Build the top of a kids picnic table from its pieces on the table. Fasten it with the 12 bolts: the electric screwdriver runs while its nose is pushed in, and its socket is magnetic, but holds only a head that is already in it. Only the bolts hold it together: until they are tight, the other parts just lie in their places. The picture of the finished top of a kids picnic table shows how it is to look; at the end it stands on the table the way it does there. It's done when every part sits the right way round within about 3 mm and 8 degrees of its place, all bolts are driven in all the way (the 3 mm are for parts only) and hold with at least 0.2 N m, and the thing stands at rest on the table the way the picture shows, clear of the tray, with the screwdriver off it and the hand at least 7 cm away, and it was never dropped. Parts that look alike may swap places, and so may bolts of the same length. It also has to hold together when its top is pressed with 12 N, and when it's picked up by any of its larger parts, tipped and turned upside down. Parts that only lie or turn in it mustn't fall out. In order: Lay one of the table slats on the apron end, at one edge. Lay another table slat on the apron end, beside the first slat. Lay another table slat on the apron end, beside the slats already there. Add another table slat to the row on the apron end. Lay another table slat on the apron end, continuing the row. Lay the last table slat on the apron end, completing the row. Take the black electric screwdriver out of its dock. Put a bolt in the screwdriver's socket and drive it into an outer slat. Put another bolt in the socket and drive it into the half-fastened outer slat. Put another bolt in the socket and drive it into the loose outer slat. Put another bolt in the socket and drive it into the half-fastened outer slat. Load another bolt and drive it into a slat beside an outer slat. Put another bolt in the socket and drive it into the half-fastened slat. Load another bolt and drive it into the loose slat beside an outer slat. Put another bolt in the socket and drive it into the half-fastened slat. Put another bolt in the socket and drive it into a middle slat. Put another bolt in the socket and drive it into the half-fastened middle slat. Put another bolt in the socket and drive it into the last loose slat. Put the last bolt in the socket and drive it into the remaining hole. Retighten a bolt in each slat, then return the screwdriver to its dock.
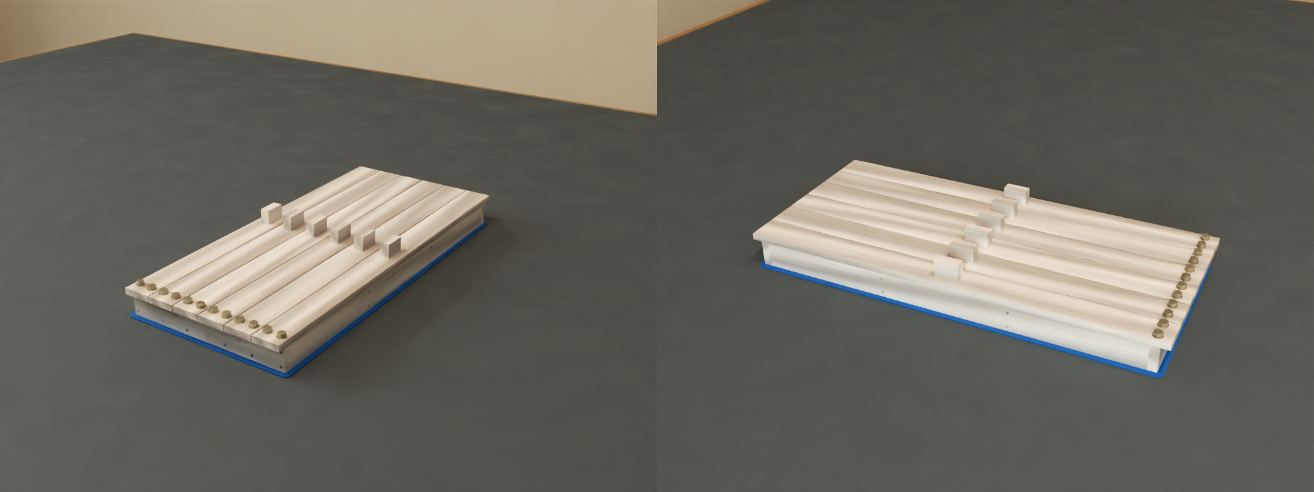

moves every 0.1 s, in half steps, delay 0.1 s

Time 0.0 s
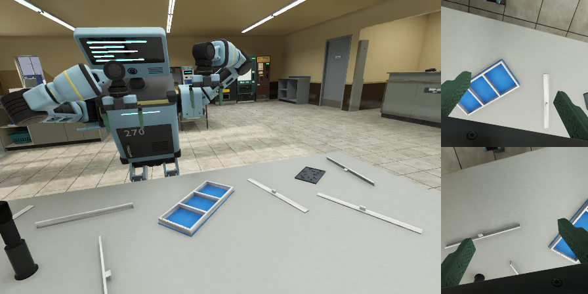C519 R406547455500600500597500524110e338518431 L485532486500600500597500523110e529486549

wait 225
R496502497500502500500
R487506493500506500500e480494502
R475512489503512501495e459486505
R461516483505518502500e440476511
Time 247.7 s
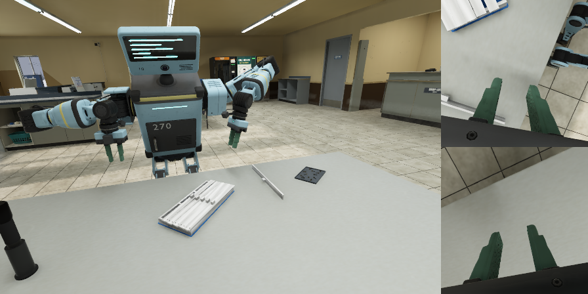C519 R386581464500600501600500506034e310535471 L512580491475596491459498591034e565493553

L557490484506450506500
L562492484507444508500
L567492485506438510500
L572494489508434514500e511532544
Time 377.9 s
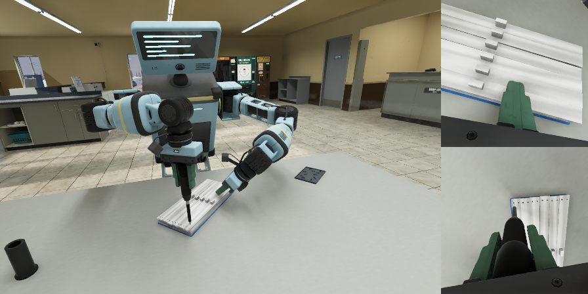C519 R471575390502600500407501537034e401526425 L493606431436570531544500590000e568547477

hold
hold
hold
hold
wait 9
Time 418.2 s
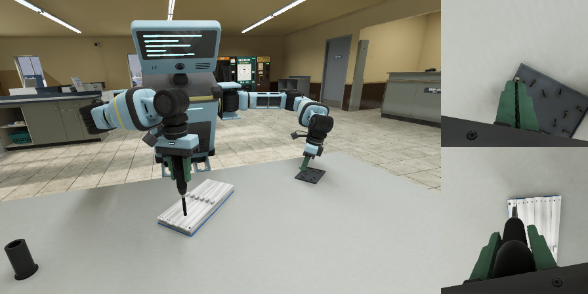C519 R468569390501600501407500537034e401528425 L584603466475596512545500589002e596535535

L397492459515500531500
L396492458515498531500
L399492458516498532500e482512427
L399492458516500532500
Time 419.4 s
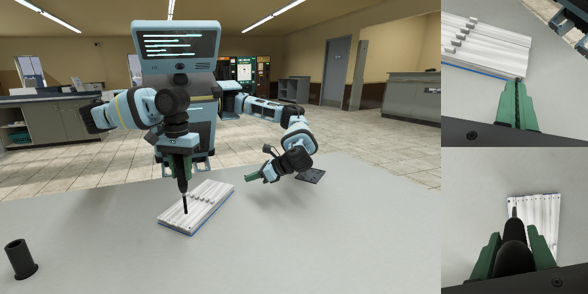C519 R469568392501600500407500537034e400527425 L518596438422548539545500589002e578549489

R516466578e492470502 L401488455516500532500e427538440
R519462586 L402488456515500531500
R518460589500500500500e498458505 L407490465512498525500
R520460592e503448510 L410494475510498522500
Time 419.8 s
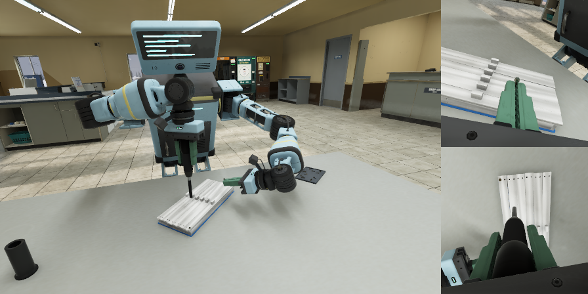C519 R472562407500600500407500537034e398523425 L497594428413524544545500589002e563558476

R518466584 L423496490506498515500e455526482
R516476574501500502500 L433502508505500509500
R514484549 L450496510
R506512527 L467510514501500502500
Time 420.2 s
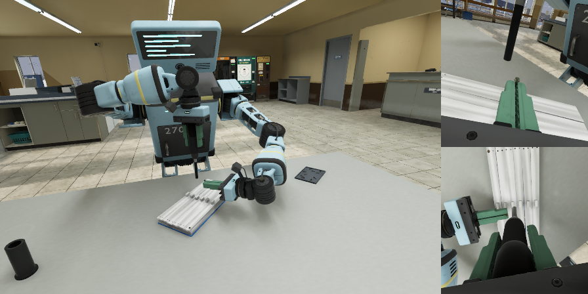C519 R476554425500600499407501537034e400513427 L479592425411510544544500590002e552563471

R503508510 L485500506
L495500503
hold
hold
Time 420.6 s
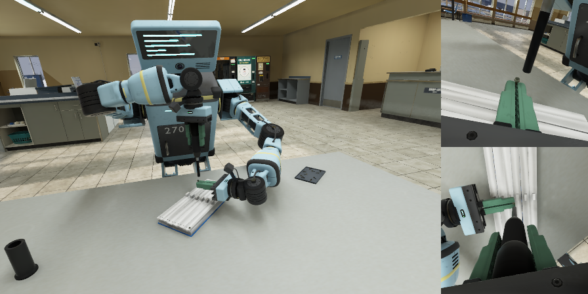C519 R476556429500600500407500537034e401514427 L475593427411509544544500590002e551565471

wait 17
R499500498
R497504495
R495508491
R493508492
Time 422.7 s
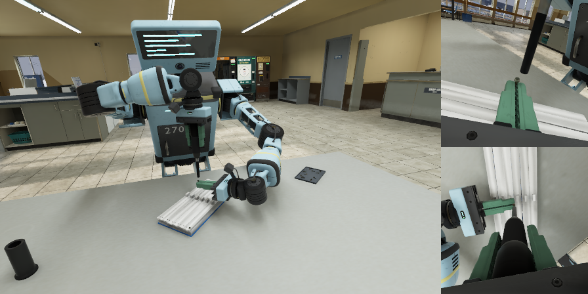C519 R476557428500600500407500537034e400514427 L475593427411509544544500590002e551565471

R494508494
R499506498
R500504500
R501502502
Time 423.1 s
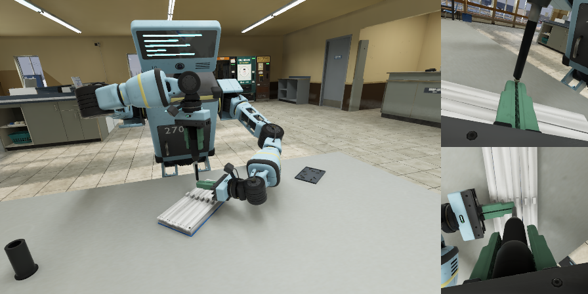C519 R475559427500600500407500537034e399515426 L475593427411509544544500590002e551565471

R500502500
R502502499
hold
R503502501
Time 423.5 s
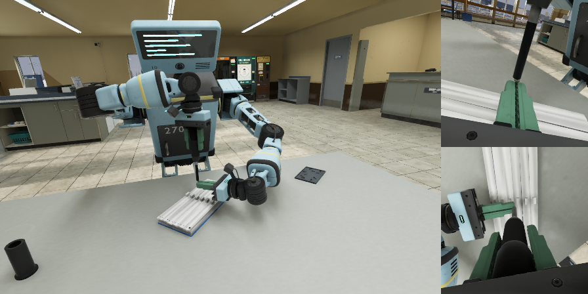C519 R475559427500600500407500537034e399516426 L475593427411510544544500590002e551565471

R503502501
R502504499
R500506500
R498508501
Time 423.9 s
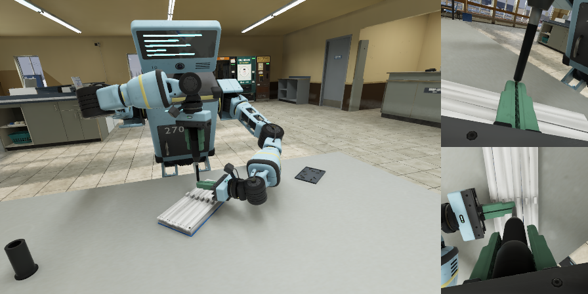C519 R476560427499600500407499537034e400516426 L475593427411510544544500590002e551565471

R498506501
R500506500
R500508500
hold
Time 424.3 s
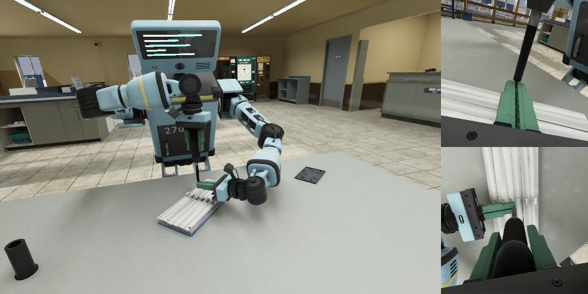C519 R476560427500600500407500537034e399516426 L475594427411510544544500590002e551565471

R498508501
hold
hold
hold
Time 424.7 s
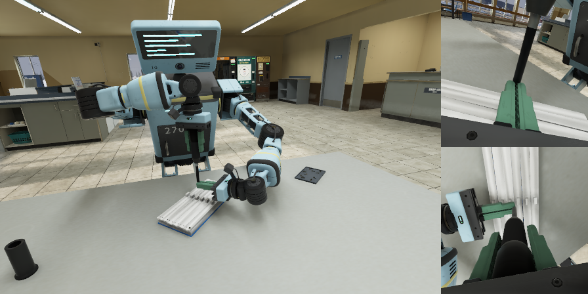C519 R475561427500600500407500537034e399517426 L475594427411510544544500590002e551565471

hold
hold
hold
hold
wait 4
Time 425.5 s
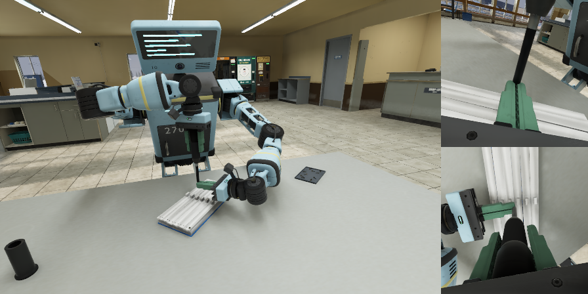C519 R475561427500600500407500537034e399517426 L475594427411510544544500590001e551565471

hold
hold
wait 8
L500498500501500502514
L500498500501500502511
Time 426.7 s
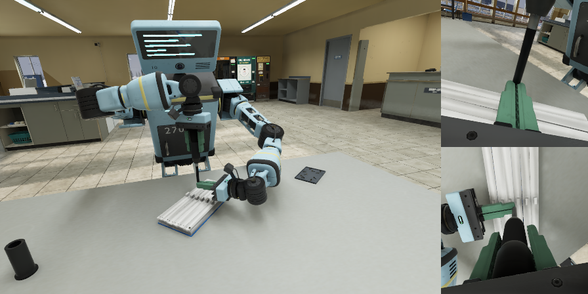C519 R475561427500600500407500537034e399517426 L475594427411510544544500590001e551565471

hold
hold
hold
R500494496 L506504499
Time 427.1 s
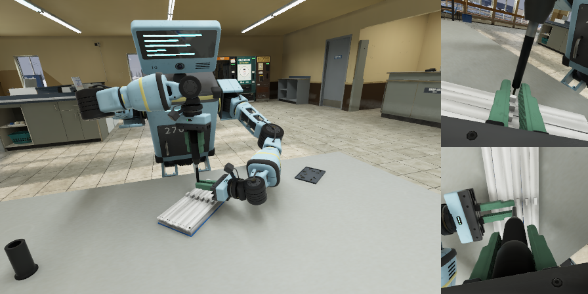C519 R475562427500600500407500537034e399517426 L475593427411509544544500590012e551565471

R498488488 L514506497498500497500
R495490471 L525510495496500489500
R489498449 L536516498492500482496
R487510432 L535516501487500477500
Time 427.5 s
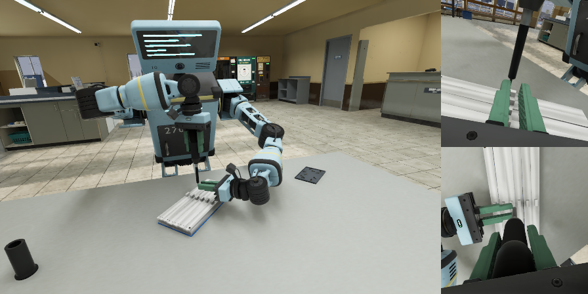C519 R475560424500600500407500537034e399517426 L478594426411513544544500590012e552564471

R486520418 L529516507486500471500
R484524415 L524516510485500469500e536458507
R483524413501500502500 L524516510485500469500
R485524421 L522514511485500469500
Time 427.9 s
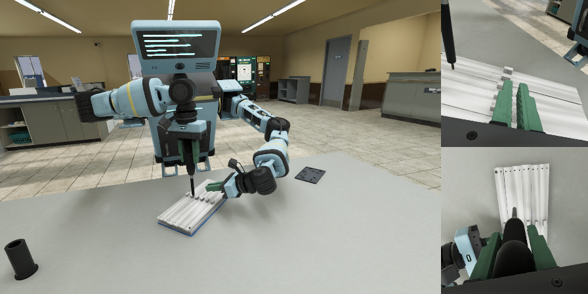C519 R472564407500600500407500537034e398520425 L484598428416535541544500590008e559557473

R487526432500500500500 L522514511485500469492
R489528449 L522514511483500470500
R494526469 L522514511486500471500
R497524483 L521516509488500475500
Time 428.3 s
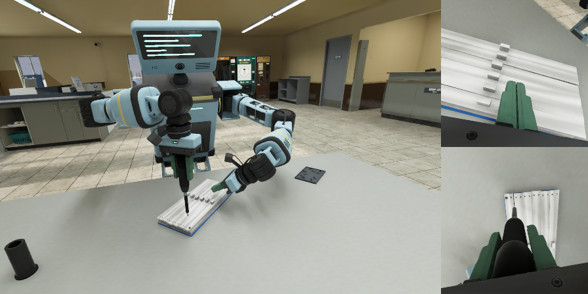C519 R469570392499600502407499537034e400523425 L489601430426557536544500590000e565549475

R498520492 L516522507489500481500
R499512498 L509524504493500488500
L503520501
R500498500 L500510500
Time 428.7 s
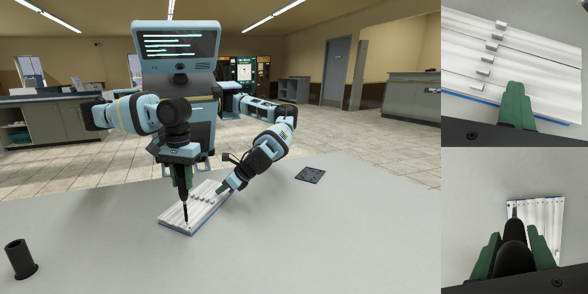C519 R469575390499600501407499537034e401526425 L493606431436570531544501590000e568546477

hold
hold
hold
hold
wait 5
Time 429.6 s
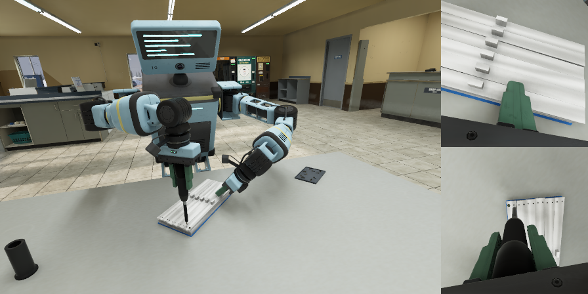C519 R469575390499600501407499537034e401526425 L493607431436570531544500590000e568546476

hold
hold
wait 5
R499500498
R500502496
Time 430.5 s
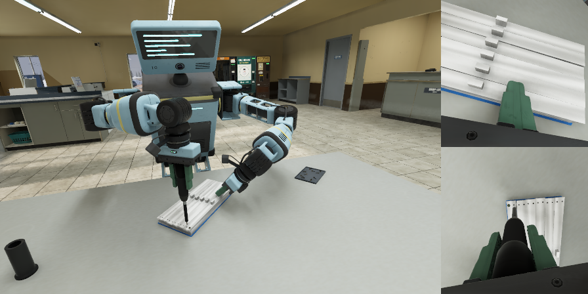C519 R469575390499600501407499537034e401526425 L493607431436570531544500590000e568546476

R499502494
R497502495
R498502497
R499502498
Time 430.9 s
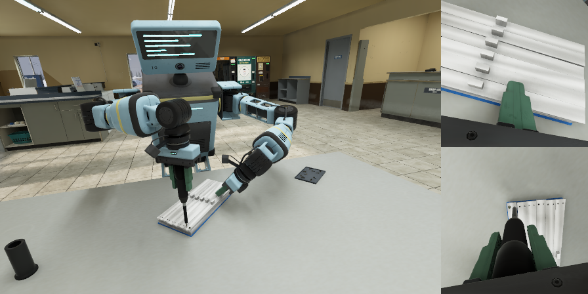C519 R468576389499600501407499537034e401526425 L493607431436570531544500590000e568546476

R500502500
R500502500
R500502500
hold
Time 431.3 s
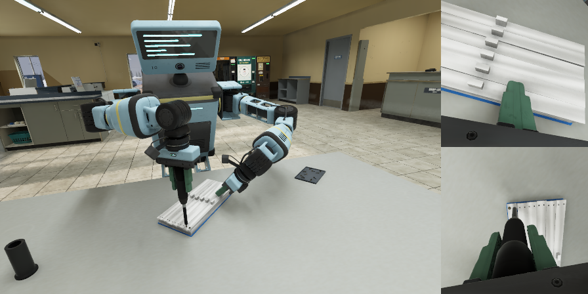C519 R468577389500600501407499537034e401527425 L493607431436570531544500590000e568546476

R500502500
R500502500
R498502501
R498502501
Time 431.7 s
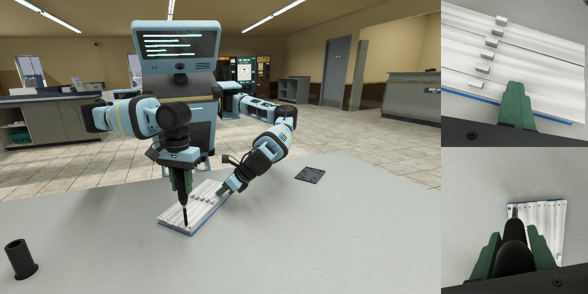C519 R468577389500600501407499537034e401527425 L493607431436570531544500590000e568546476

R500504500
R500504500
R500504500
R500498500
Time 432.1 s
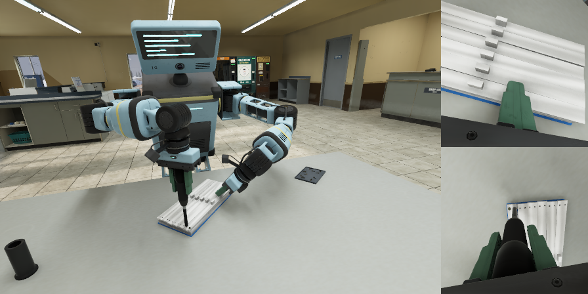C519 R468578389500600501407499537034e401527425 L493607431436570531544501590000e568546476

hold
hold
hold
hold
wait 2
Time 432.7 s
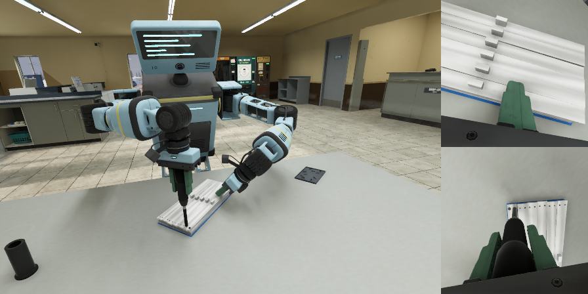C519 R468578389500600501407499537034e401527425 L493607431436570531544500590000e568546476

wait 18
R498500501
L500502500
L500504500
R500502500 L500506500
L500506500
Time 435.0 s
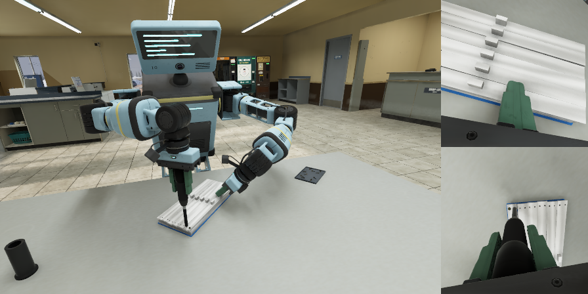C519 R468578389500600501407500537034e400527425 L493608431436570531544501590000e568546476

L500504500
L500502500
hold
hold
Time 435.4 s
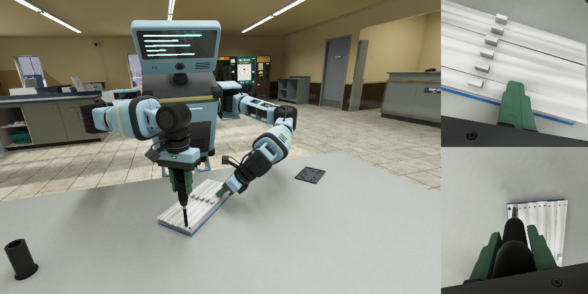C519 R468578389500600501407499537034e401527425 L493608431436570531544501590000e567547476

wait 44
R499504498
R499508498
hold
R500508500
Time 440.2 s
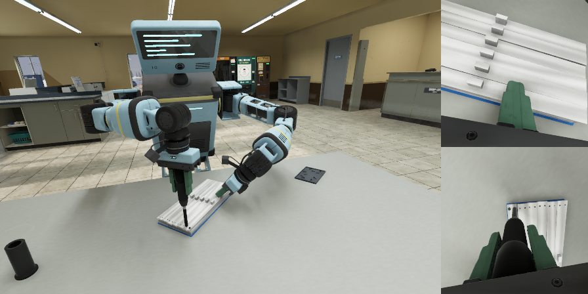C519 R468579389500600501407499537034e400528425 L493608431436570531544501590000e567547476

hold
R500508500
R499508498
R499510498
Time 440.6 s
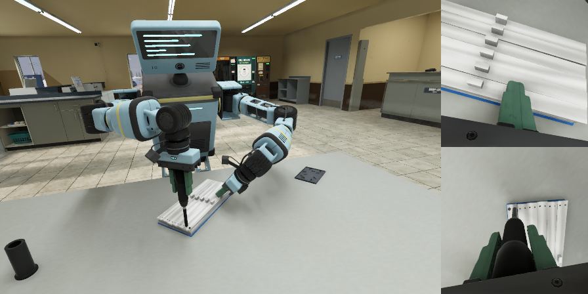C519 R468579389500600501407499537034e401528425 L493608431436570531544501590000e567547476

hold
hold
hold
R500510500
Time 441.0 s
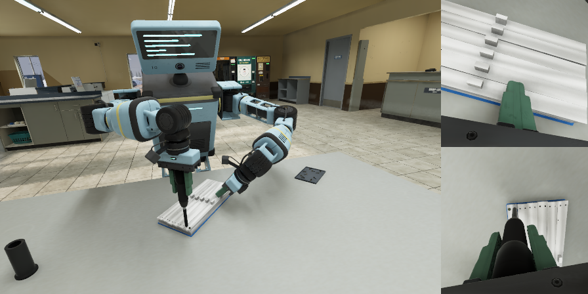C519 R468579389500600501407499537034e401528425 L493608431436570531544501590000e567547476

hold
hold
hold
R499510498
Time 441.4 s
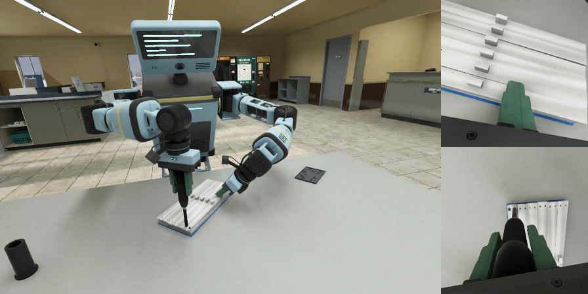C519 R468579389500600501407499537034e401528425 L493608431436570531544501590000e567547476

hold
hold
hold
R500510500
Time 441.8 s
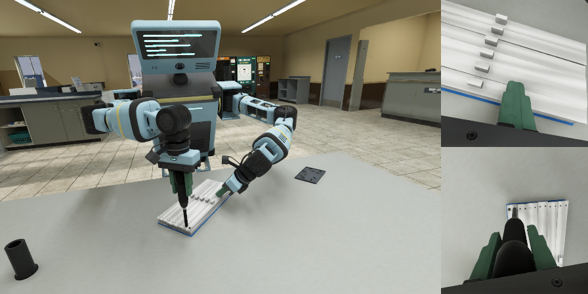C519 R468580389500600501407499537034e401528425 L493608431436570531544501590000e567547476

hold
hold
R499510498
hold
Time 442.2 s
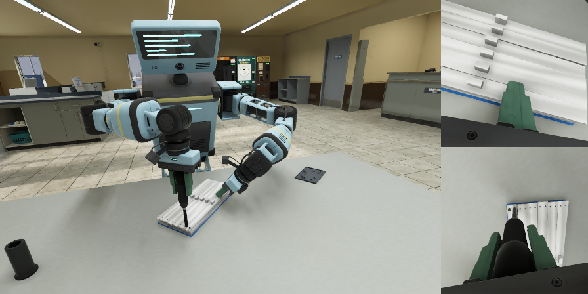C519 R468580389500600501407499537034e401528425 L493608431436570531544501590000e567547476

R499510498
hold
hold
R500510500
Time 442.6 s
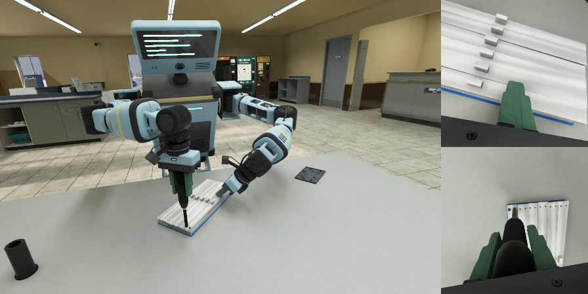C519 R468580389500600501407500537034e400528425 L493608431436570531544501590000e567547476

hold
hold
R499510498
hold
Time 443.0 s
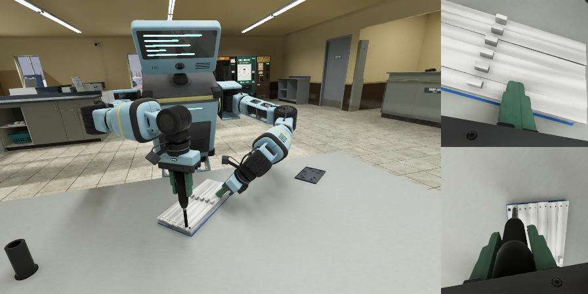C519 R468580389500600501407499537034e400528425 L493608431436570531544501590000e567547476

hold
R500512500
hold
hold
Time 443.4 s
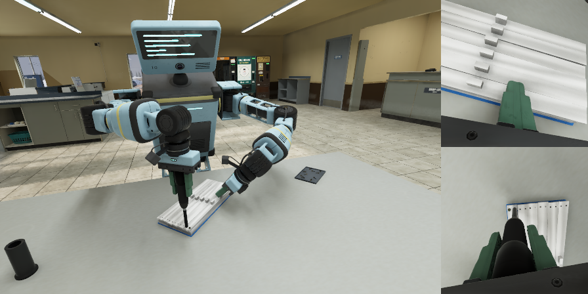C519 R468580389500600501407499537034e401529425 L493608431436570531544501590000e567547476

hold
hold
hold
hold
